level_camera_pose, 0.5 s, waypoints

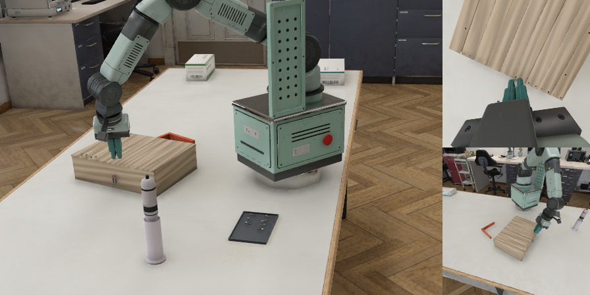R -335 650 1637, -2 95 32, 100 0 8, 6. Camera 772, -2 37 93, 100 5 0
R416663659498595532600500508006

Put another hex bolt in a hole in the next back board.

R416667659497595532600500508000
